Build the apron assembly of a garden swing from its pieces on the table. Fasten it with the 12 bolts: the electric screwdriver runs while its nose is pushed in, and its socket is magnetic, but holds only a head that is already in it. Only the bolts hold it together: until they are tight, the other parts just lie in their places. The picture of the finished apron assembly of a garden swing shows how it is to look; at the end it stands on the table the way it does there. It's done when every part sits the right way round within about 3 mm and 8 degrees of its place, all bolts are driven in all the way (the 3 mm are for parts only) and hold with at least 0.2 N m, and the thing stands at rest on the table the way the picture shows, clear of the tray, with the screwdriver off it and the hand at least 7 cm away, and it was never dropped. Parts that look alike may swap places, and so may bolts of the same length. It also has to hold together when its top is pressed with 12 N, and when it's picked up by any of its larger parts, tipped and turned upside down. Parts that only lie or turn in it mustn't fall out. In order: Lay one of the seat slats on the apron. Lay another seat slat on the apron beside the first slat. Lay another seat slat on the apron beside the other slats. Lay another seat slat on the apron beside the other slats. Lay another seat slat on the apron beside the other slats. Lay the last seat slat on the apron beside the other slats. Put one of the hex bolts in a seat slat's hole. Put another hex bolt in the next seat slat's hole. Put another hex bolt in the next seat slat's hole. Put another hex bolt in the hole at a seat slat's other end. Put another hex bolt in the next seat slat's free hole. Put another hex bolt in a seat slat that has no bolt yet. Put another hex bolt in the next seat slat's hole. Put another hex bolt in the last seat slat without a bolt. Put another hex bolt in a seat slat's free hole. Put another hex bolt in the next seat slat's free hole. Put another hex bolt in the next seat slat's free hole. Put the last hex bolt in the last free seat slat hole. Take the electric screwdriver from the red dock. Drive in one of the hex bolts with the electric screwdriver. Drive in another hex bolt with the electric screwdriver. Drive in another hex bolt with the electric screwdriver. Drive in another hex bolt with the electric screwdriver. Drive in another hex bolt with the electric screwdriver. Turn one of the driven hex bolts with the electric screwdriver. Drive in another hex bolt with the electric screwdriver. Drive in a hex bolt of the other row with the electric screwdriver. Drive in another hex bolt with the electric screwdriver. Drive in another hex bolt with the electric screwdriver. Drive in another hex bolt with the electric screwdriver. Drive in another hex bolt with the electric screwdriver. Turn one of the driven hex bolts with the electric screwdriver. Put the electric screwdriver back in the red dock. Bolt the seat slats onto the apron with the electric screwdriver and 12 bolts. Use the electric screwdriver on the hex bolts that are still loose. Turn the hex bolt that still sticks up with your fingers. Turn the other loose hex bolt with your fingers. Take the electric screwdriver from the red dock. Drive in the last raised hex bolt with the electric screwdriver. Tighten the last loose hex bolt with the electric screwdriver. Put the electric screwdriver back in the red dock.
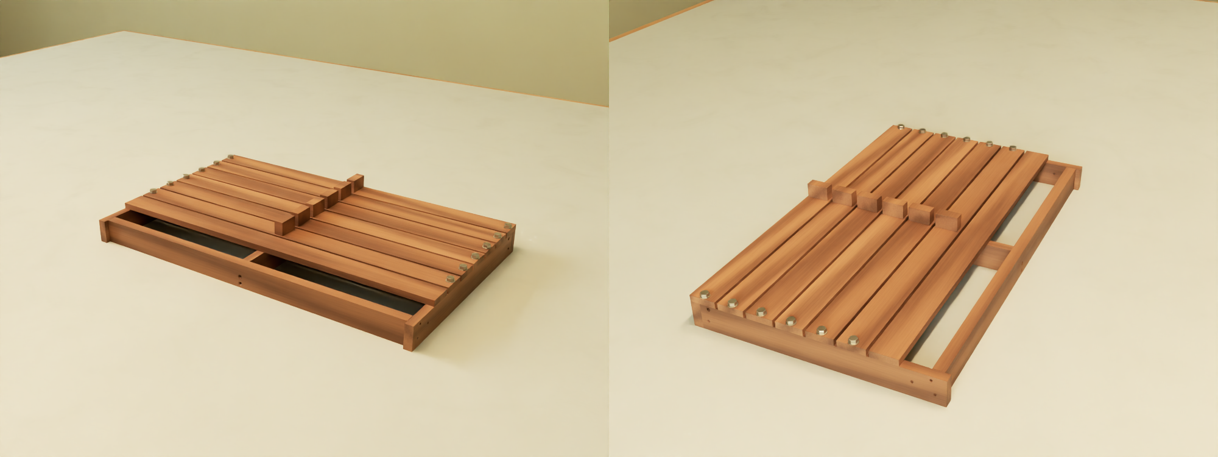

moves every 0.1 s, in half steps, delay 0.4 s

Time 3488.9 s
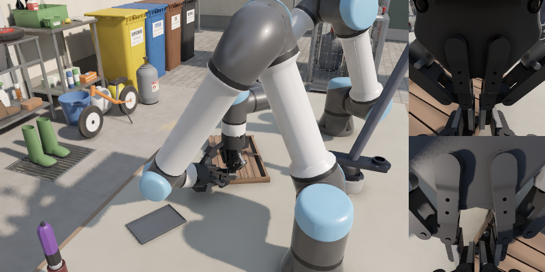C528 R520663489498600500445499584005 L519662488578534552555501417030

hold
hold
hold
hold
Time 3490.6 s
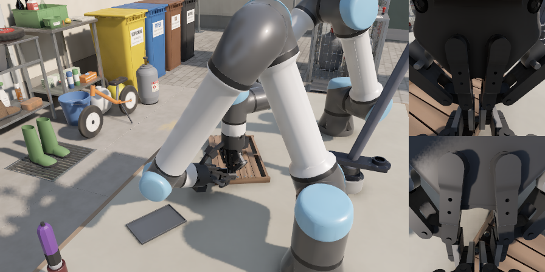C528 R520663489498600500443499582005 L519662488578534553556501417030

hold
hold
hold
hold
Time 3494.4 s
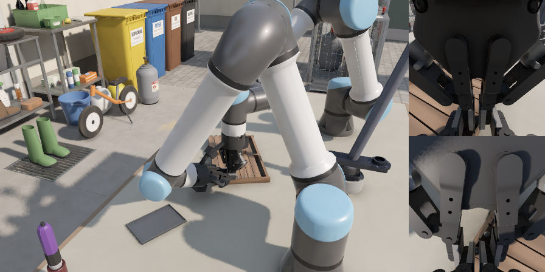C528 R520663489498600500443498582005 L519662488578534552555501417030

hold
hold
hold
hold
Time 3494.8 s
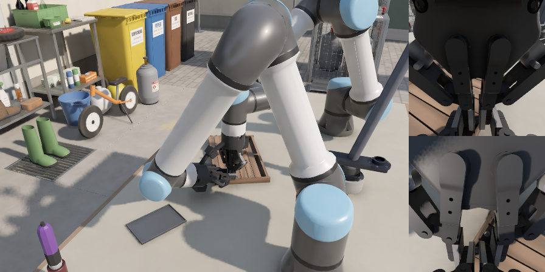C528 R520663489498600500443498582005 L519662488578534552555501417030

hold
hold
hold
hold
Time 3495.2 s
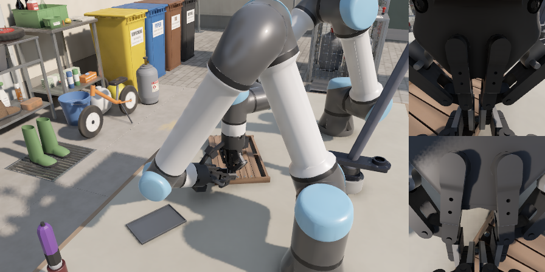C528 R520663489498600500443498582005 L519662488578534552555501417030

hold
hold
hold
hold
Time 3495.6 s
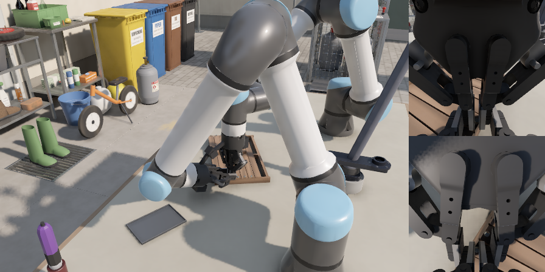C528 R520663489498600500443498582005 L519662488578534552555501417030

hold
hold
hold
hold
hold
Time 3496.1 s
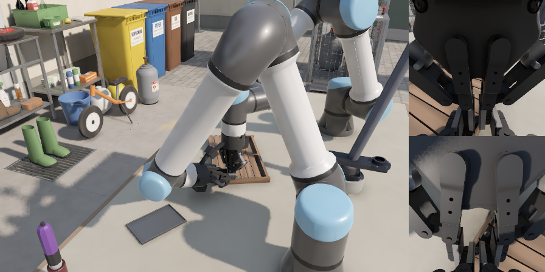C528 R520663489498600500443498582005 L519662488578534552555501417030

hold
hold
hold
hold
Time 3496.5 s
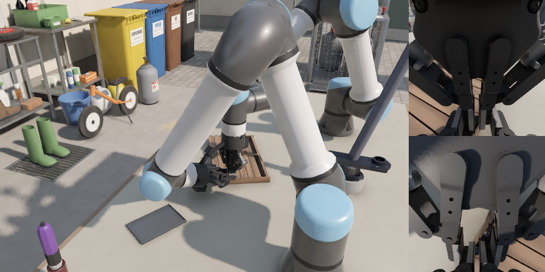C528 R520663489498600500443498582005 L519662488578534552555501417030

hold
hold
hold
hold
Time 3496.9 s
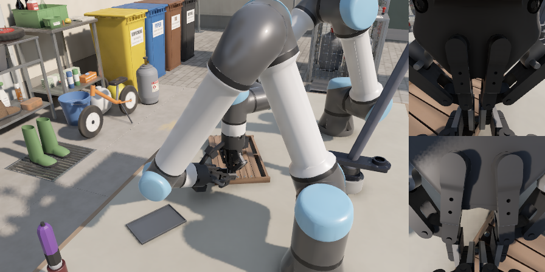C528 R520663489498600500443498582005 L519662488578534552555501417030

hold
hold
hold
hold
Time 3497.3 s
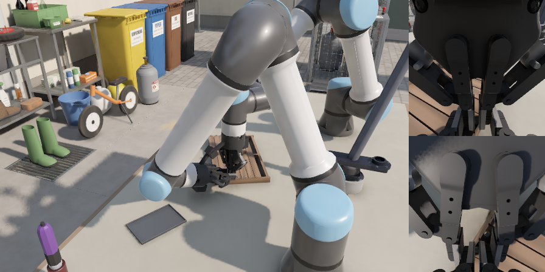C528 R520663489498600500443498582005 L519662488578534552555501417030

hold
hold
hold
hold
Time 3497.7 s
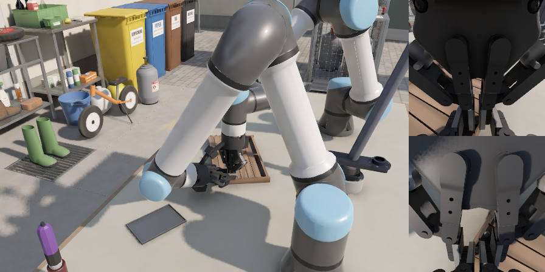C528 R520663489498600500443498582005 L519662488578534552555501417030

hold
hold
hold
hold
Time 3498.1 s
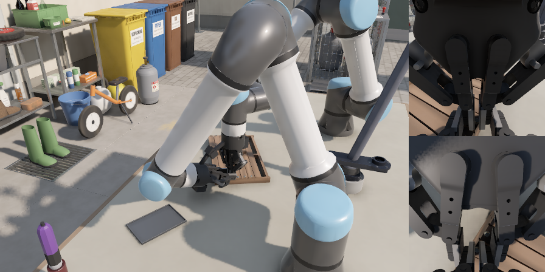C528 R520663489498600500443498582005 L519662488578534552555501417030

hold
hold
hold
hold
hold
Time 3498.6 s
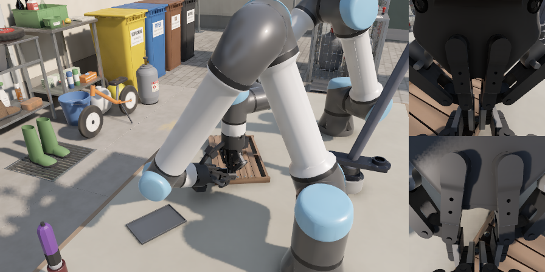C528 R520663489498600500443498582005 L519662488578534552555501417030

hold
hold
hold
hold
